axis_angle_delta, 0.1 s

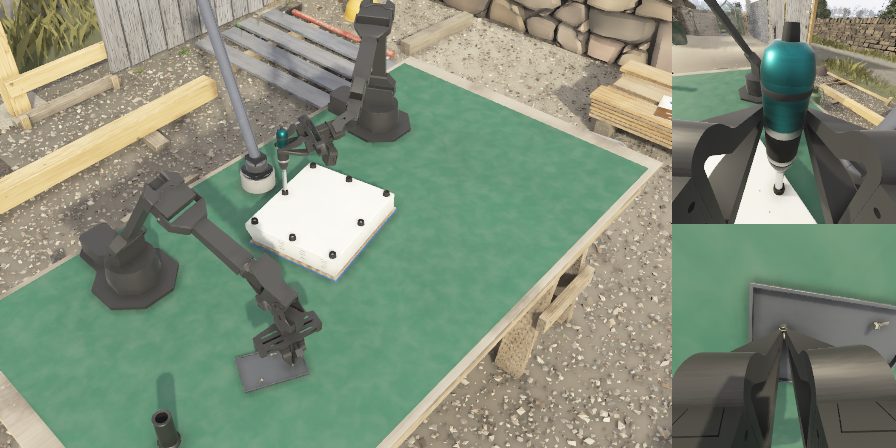R 537 -384 15, 0 0 -100, -27 -96 0, 2. L 144 -27 213, -42 -89 -20, -90 43 -2, 31. Camera 1256 -977 1271, -51 53 -67, 73 69 -1

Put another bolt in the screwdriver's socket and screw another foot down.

right rotation: -0.25 0.94 0.25 0.1; gripper: 0.0
left position: 0.0 0.0 0.0; rotation: 0.50 0.77 0.39 0.7; gripper: 2.7
